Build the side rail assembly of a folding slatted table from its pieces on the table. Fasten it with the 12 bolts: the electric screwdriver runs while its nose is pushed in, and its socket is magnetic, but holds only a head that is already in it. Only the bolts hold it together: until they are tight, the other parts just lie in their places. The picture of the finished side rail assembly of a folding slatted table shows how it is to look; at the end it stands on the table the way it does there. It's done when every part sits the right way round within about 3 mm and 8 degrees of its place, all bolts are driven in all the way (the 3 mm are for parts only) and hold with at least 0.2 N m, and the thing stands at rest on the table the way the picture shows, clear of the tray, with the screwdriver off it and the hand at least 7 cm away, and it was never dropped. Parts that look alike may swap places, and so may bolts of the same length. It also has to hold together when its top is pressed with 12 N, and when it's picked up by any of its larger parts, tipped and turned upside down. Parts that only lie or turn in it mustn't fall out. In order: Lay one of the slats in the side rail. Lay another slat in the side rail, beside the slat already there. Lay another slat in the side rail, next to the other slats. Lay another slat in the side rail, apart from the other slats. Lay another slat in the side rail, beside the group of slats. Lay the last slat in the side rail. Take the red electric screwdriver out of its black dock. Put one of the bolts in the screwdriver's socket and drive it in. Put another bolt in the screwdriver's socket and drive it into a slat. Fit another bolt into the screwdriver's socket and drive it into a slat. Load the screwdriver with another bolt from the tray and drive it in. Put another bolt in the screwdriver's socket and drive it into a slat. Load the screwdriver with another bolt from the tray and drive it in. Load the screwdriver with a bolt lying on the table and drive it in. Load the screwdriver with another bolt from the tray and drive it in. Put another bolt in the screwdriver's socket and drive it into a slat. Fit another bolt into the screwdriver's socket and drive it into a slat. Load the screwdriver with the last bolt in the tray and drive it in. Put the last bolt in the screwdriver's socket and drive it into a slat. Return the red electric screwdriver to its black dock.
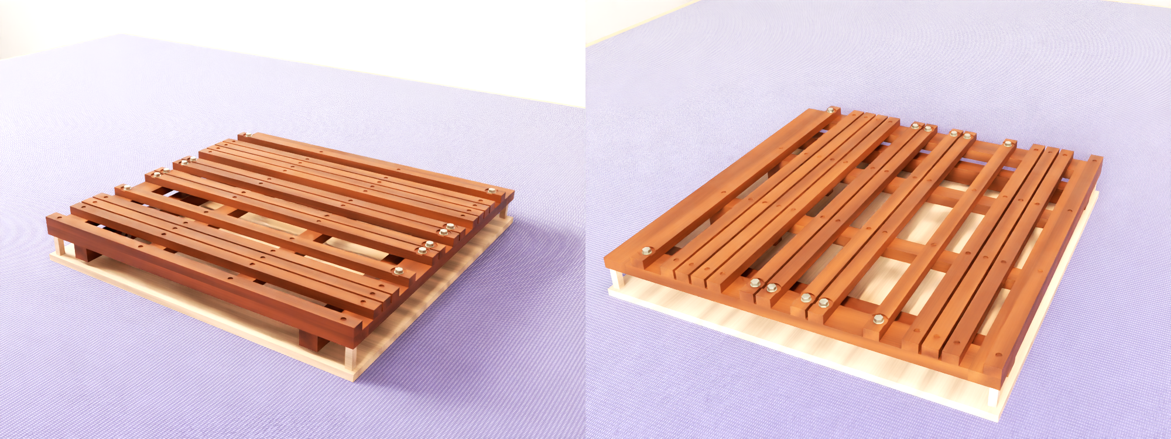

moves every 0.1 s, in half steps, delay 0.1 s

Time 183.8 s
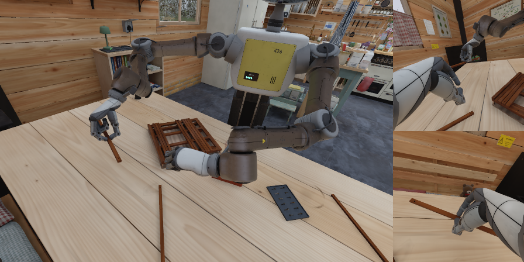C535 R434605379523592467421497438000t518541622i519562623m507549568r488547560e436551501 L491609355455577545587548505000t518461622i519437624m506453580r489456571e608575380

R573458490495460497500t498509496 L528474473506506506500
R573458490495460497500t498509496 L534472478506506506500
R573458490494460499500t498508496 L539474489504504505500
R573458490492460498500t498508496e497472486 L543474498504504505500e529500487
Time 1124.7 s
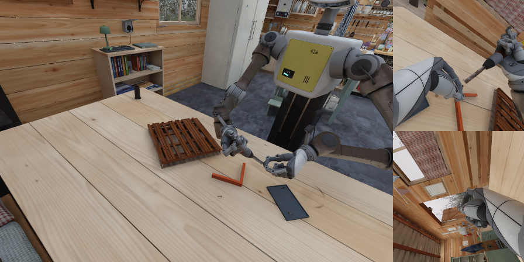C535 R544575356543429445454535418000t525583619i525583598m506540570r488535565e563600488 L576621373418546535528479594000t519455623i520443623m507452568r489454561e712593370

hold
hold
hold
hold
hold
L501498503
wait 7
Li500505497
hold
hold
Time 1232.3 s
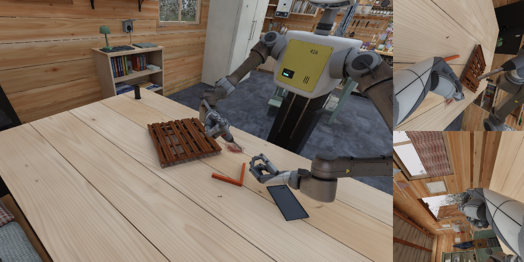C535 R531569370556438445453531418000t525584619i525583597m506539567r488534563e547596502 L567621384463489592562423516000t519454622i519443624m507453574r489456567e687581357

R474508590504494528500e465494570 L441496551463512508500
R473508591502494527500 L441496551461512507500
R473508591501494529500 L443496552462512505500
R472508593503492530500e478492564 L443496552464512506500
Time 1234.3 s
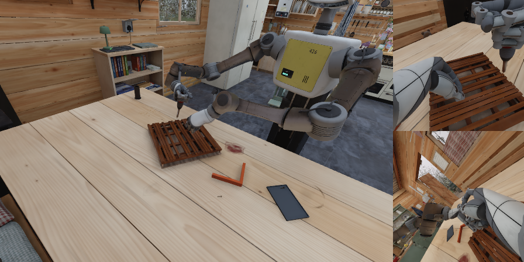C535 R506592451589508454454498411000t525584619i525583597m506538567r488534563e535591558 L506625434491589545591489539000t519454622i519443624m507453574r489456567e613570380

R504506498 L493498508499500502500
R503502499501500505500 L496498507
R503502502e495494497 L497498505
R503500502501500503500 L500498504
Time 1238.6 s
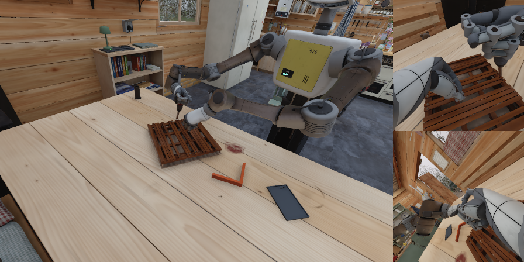C535 R506595450589509455455498411000t525584619i525583597m506538567r488534563e536591558 L503625436491589544591490539000t519454622i519443624m507453574r489456567e611570382

R507502500
R504500500
R503502499
R503502499
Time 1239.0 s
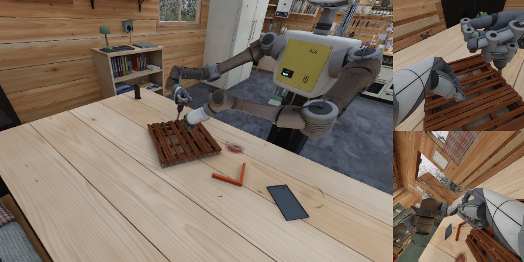C535 R507596450589509455455498411000t525584619i525583597m506538567r488534563e536592558 L503625436491589544591490539000t519454622i519443624m507453574r489456567e611570382

R503500499
R503500499
hold
R503500502
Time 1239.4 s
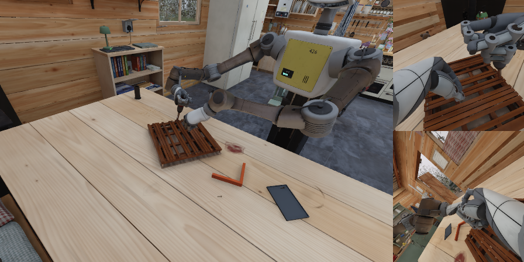C535 R507597450589510455455498411000t525584619i525583597m506538567r488534563e536592558 L503625436491589544591490539000t519454622i519443624m507453574r489456567e611570382

hold
hold
R502498501
R501494505498500499500
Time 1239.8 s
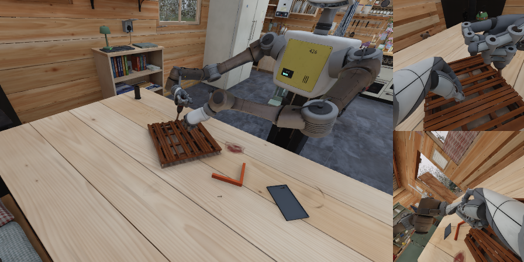C535 R507597451589510455455498411000t525584619i525583597m506538567r488534562e536592558 L503625436491589544591490539000t519454622i519443624m507453574r489456567e611570382

R498490511494500499500
R495486520489500496500
R489480531482500491500
R486478536477500491500
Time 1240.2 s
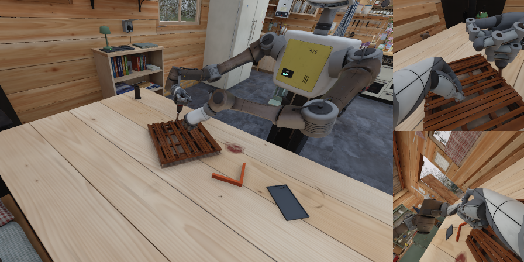C535 R505595454589504454455494411000t525584619i525583597m506538566r488534563e538594558 L503625436491589544591490539000t519454622i519443624m507453574r489456567e611570382

R486478538476500490500m500502496
R486480538476500490500
R485482540477500488500
R487486537480498490500
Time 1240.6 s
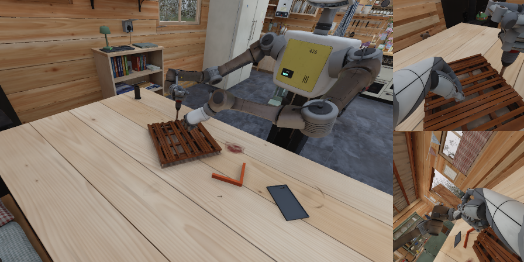C535 R501591462588489454453481414000t525584619i525583597m506538566r488534562e540597557 L503625436491589544591490539000t519454622i519443624m507453574r489456567e611570382

R489490533481498493500e504512477
R492492525485500494500
R498496515493500496500
R500496507496498500500
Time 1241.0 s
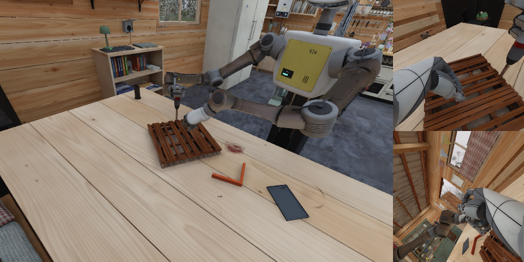C535 R498589469587478456452474416000t525584619i525583597m506538566r488534562e542600555 L503625436491589544591490539000t519454622i519443624m507453574r489456567e611570382

R503498502
hold
R504496498502500501500
hold
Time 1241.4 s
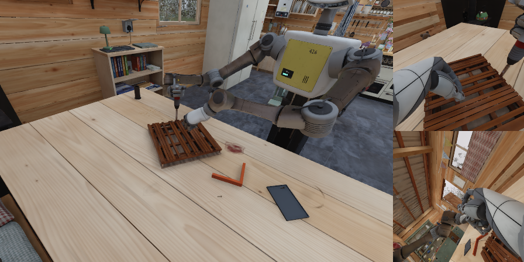C535 R498590470588478457452473416000t525584619i525583597m506538566r488534562e541600555 L503625436491589544591490539000t519454622i519443624m507453574r489456567e611570382

R504496500
hold
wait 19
R503498499
R503502499
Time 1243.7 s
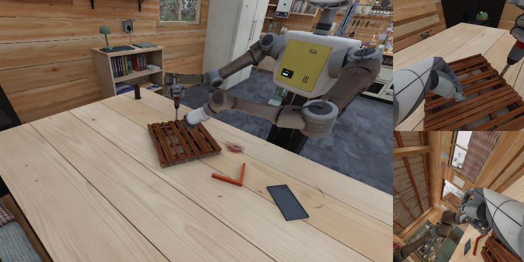C535 R498590470588478457452473416000t525584619i525583597m506538566r488534562e541600555 L503625436491589544591490539000t519454622i519443624m507453574r489456567e611570382

R504506500
R505506499
hold
R503506499
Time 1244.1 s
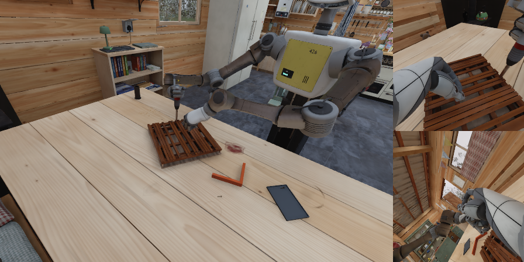C535 R498591470588478457452473416000t525584619i526583597m506538566r488534562e541600554 L503625436491589544591490539000t519454622i519443624m507453574r489456567e611570382

hold
hold
hold
hold
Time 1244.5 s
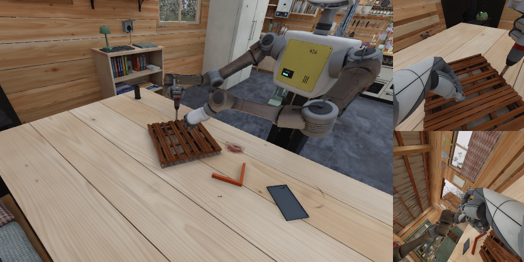C535 R498591470588479457453473416000t525584619i526583597m506538566r488534562e541600554 L503625436491589544591490539000t519454622i519443624m507453574r489456567e611570382

hold
Re515520472
R503504499
hold
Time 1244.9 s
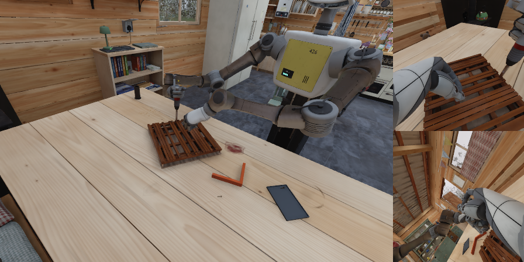C535 R498591469588479457453473416000t525584619i526583597m506538566r488534562e543602551 L503625436491589544591490539000t519454622i519443624m507453574r489456567e611570382

hold
R503504502
hold
hold
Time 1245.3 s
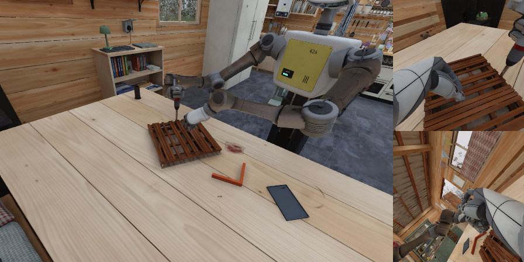C535 R498591470588479457453473416000t525584619i526583597m506538566r488534562e543603551 L503625436491589544591490539000t519454622i519443624m507453574r489456567e610570382

R503504499
hold
hold
R502504501
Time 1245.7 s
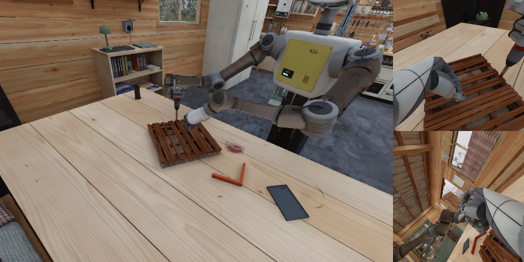C535 R498592470588479457453473416000t525584619i526583597m506538566r488534562e543603551 L503625436491589544591490539000t519454622i519443624m507453574r489456567e611570382

hold
R503504499
R503504499
hold
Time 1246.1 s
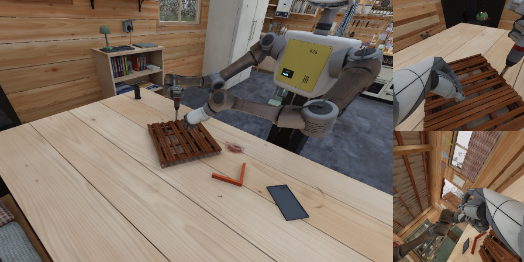C535 R498592470588479457453473416000t525584619i526583597m506538566r488534562e543602551 L503625436491589544591490539000t519454622i519443624m507453574r489456567e611570382

hold
R503504499
hold
hold
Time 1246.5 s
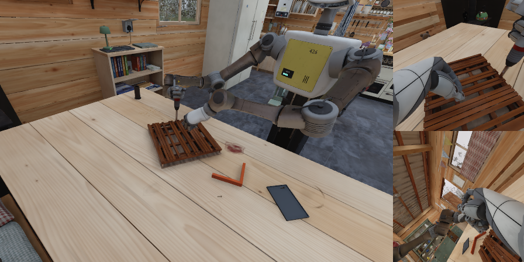C535 R498592470588479457453473416000t525584619i526583597m506538566r488534562e543602551 L503625436491589544591490539000t519454622i519443624m507453574r489456567e610570382

hold
R502504501
hold
hold
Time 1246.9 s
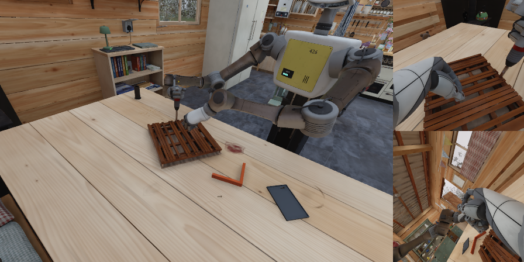C535 R498592470588479457453473416000t525584619i526583597m506538566r488534563e543602551 L503625436491589544591490539000t519454622i519443624m507453574r489456567e610570382

R504504500
hold
R503504499
hold
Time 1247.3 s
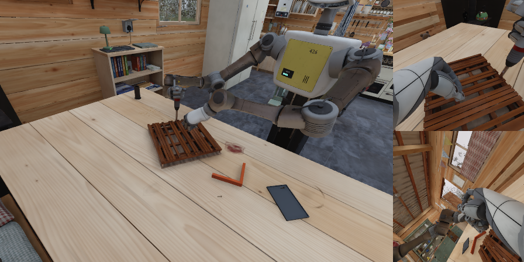C535 R498592470588479457453473416000t525584619i526583597m506538566r488534562e543603551 L503625436491589544591490539000t519454622i519443624m507453574r489456567e610570382

R503504499
hold
R503506499
hold
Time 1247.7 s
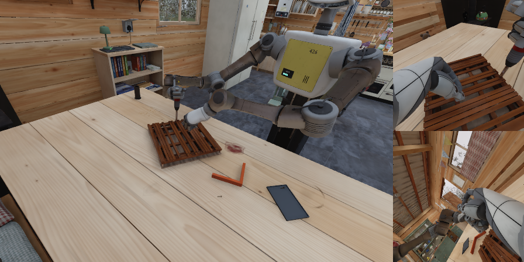C535 R498592470588479457453473416000t525584619i526583597m506538566r488534562e543603551 L503625436491589544591490539000t519454622i519443624m507453574r489456567e610570382

hold
hold
hold
R502506501
